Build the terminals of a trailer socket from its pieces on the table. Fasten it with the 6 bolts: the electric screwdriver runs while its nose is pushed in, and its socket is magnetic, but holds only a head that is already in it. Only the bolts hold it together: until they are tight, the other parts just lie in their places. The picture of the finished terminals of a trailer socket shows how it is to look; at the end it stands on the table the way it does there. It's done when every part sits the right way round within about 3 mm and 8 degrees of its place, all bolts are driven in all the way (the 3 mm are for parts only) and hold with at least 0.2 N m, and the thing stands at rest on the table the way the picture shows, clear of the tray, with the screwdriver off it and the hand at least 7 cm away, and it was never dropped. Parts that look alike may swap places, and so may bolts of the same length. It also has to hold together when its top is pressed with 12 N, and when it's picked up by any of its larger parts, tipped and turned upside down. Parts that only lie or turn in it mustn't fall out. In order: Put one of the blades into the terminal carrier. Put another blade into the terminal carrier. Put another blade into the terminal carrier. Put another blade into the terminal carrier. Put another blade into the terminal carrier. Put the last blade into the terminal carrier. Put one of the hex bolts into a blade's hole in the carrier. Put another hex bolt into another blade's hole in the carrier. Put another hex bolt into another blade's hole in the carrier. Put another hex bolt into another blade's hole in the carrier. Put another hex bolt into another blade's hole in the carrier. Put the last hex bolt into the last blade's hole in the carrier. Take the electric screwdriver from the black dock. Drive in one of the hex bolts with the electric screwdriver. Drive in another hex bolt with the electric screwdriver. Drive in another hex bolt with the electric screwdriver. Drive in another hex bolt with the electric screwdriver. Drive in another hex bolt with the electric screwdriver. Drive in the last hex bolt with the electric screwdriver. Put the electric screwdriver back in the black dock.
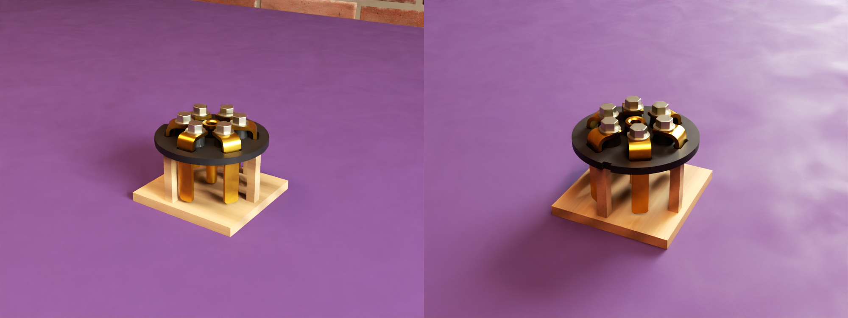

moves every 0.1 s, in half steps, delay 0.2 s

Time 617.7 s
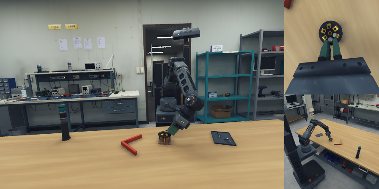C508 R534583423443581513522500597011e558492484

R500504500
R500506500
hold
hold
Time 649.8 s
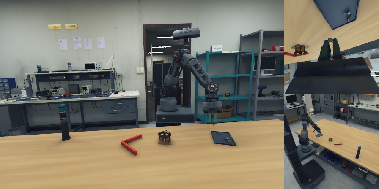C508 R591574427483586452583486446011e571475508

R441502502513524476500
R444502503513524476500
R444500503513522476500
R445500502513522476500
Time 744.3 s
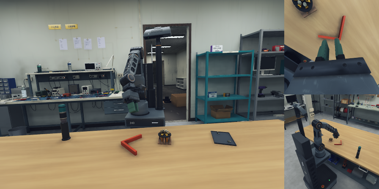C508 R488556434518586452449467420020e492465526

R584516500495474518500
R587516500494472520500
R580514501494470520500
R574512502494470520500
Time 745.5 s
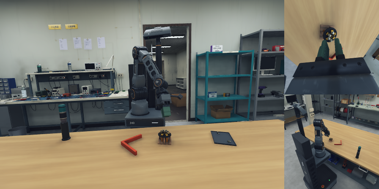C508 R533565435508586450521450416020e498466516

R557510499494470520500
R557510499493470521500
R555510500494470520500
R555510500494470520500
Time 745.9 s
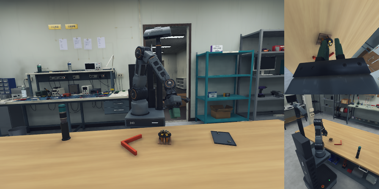C508 R546567435506585448547452426020e504467511

R557510499494470520500
R557510499495472522500
R557510499495472522500
R560510500494470520500
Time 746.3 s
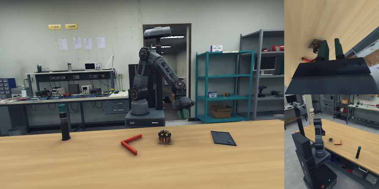C508 R558570435504583445569458441020e512470507

R560510500494470520500
R562510499494470520500
R564512498494470520500
R566512499494470520500
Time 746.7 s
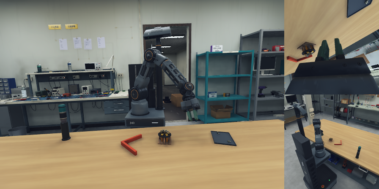C508 R571572435503582442586469460020e520474504

R569512500494470520500
R573512500494470520500
R580514499494472520500
R578518500494474520500
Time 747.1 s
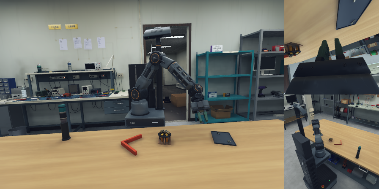C508 R586575435503580440597482482020e530479501

R572522501495476518500
R555528500497480512500
R542532500497486508500
R521528499497492504500
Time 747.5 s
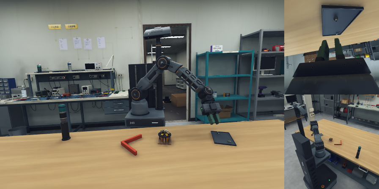C508 R602579436503578437600496501020e541487500

R507524501498496501500
R500516500
R500510500500500500500
R500504500
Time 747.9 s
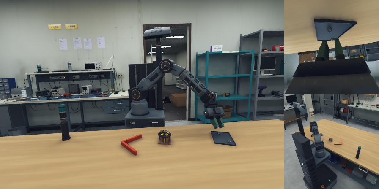C508 R606585436504577436600500506020e546493499

hold
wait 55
R500502500500498500497
R502508499500496500507
R502514499500496500500
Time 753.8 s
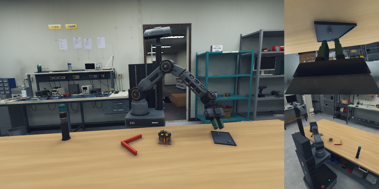C508 R606586436504577436600499506020e546494498

R500518500
R500518500500498500500
R500514500
R500510500
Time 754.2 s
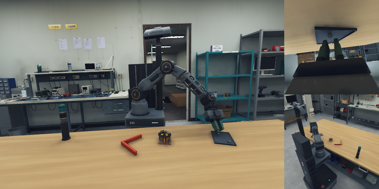C508 R606589436506577436600500508017e547495498

R498506501
R500504500500500500497
R500502500500500500497
R500500500500500500497
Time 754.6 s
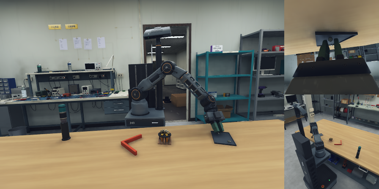C508 R606591436506577436600500509017e548496497

R500498500500500500497
R500498500500500500497
hold
R500500500500500500497
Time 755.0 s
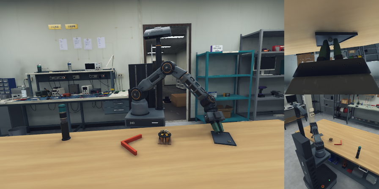C508 R606591436506577436600500509011e548496497

hold
hold
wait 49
R498490501
R496478500
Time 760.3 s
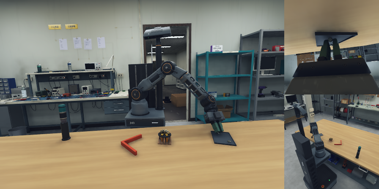C508 R607591436506577436600500509011e548496497

R481470493507500501500
R460468486514498502500
R440474478522498505500
R429484477528496507500
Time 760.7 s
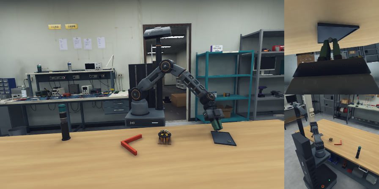C508 R604586435506579439600500509011e546493497

R429492477532496507500
R432496479534496506500
R437496479535496508500
R436496482536494510500
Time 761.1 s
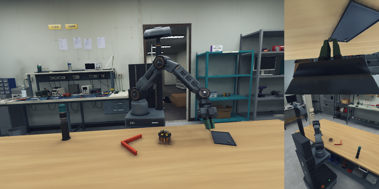C508 R589583430503590457599502512011e536487494

R437496484537494507500
R439496483537494507500
R440496482537494509500
R441496484537496509500
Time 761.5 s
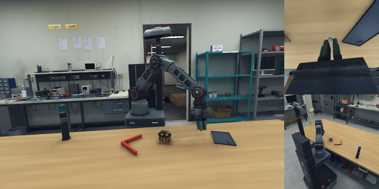C508 R576582426500599483598503517011e529486488

R439494483537496507500
R437494484537494507500
R437494484537494509500
R436494482537496509500
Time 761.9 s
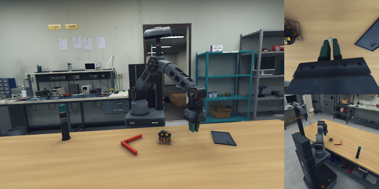C508 R563581422494599510597503522011e525490480

R432492479537496509500
R428490479535494508500
R426492480533494509500
R429496481530496508500
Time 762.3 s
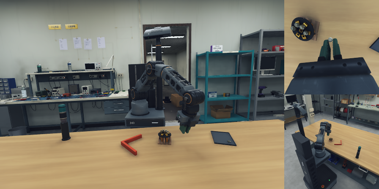C508 R549579418488592537596502527011e522497470

R438502486525498506500
R447508492518498505500
R465514501510498502500
R481516507
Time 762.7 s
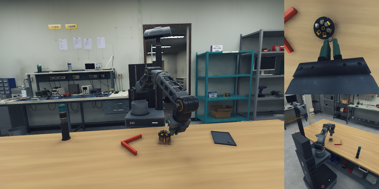C508 R534579414483582554595501530011e517506462

R493514508501500502500
R498508505
R500504504
hold
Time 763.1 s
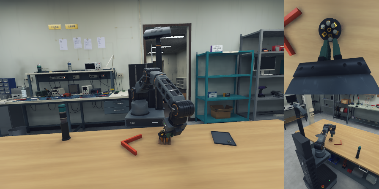C508 R530582415481580557595501530011e515508460

R500500500
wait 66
R498500501
R497500504499500498500
R498500505
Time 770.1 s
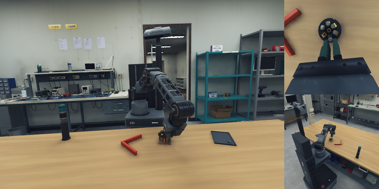C508 R530582415481580557595501530011e515508460

R496500506499500498500
R496502506
R496500506499500498500
R497500504
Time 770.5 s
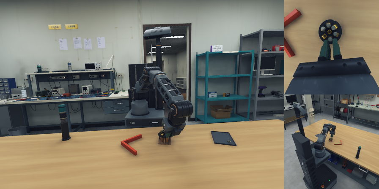C508 R530582416482581556595500530011e515506461

hold
R498500501
R499500503
hold
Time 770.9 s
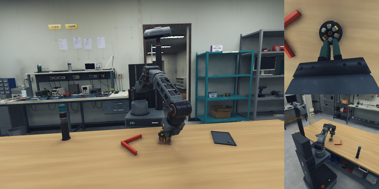C508 R529582417483581556595499530011e514505462

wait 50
R500502500
hold
R500502500
R500502500
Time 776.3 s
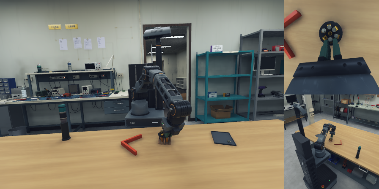C508 R529583417483581556595499530011e514505462

hold
R500502500
R500504500
hold
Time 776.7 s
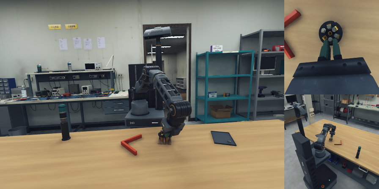C508 R529583417483581556595499530011e514505462

R498504501
R498504501
R500504500
R500504500
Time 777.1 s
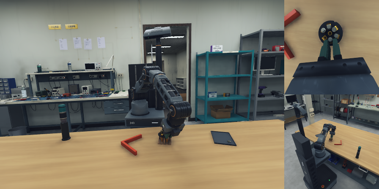C508 R529584417483581556595499530011e514505461

R500504500
hold
R500502500
hold
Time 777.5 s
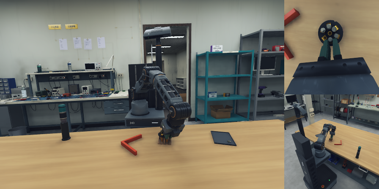C508 R529585417483581556595499530011e514506461

hold
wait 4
R500500500500500500504
hold
hold
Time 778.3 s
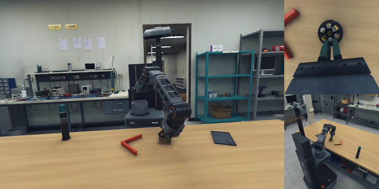C508 R529585417483581556595499530011e514506461

hold
hold
hold
hold
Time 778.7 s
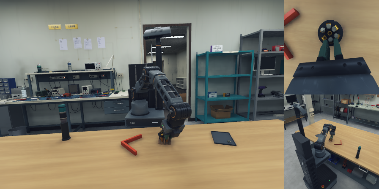C508 R529585417483581556595499530015e514506461

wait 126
R500498500
R504490494
R508482485
R523478482497494495500
R541480483494486487505
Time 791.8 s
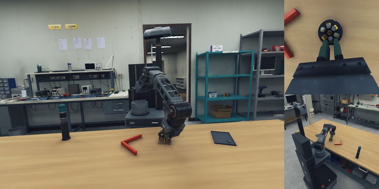C508 R530583416483581556595499530015e514506461

R555486489490480480500
R561492493487478477500
R560496496486476476500
R556500497488474475500
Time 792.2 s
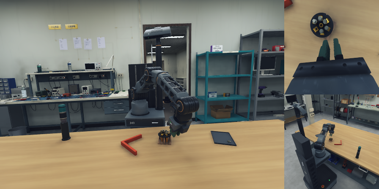C508 R539580413486585550591491541018e517506462

R553500499488474475500
R551500500486476476500
R548500499486476476500
R547500497488474475500
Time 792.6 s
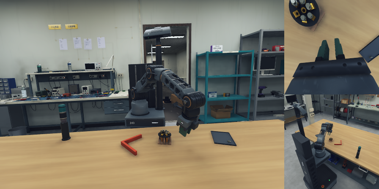C508 R551580413494592540579480559020e521504465

R547500500488474475500
R547500500488476475500
R544500499488476475500
R544498499486476476500
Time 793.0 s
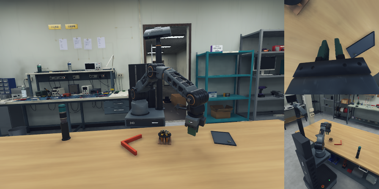C508 R562580413505595531561473574020e523501468

R545498501486474476500
R545498501488474475500
R544500499488476475500
R546498498486476476500
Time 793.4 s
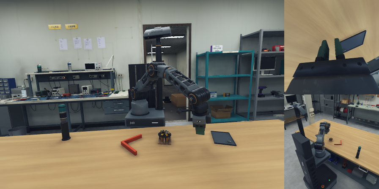C508 R571580413517596524541471587020e524499470

R547498500486474476500
R545498501488474475500
R545498501488476475500
R547498502488476475500
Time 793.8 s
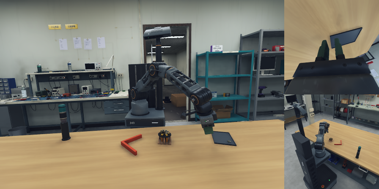C508 R581579413531593519518474595020e526499471

R552498502488476475500
R552498502488476475500
R554498501486474476500
R555500503486476476500
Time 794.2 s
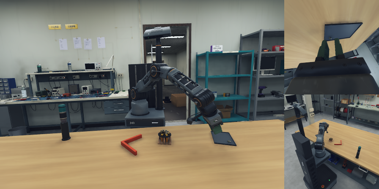C508 R592579414545588518496482598020e528501471

R555504503489478477500
R552508502490480480500
R543514502492484484500
R531520500494488487500
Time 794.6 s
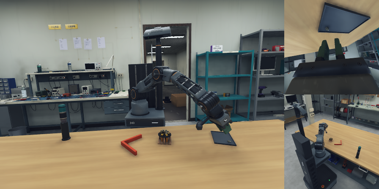C508 R604579414556580520476493597020e531506470

R518524500496492491500
R507522501
R501514502
R498508501
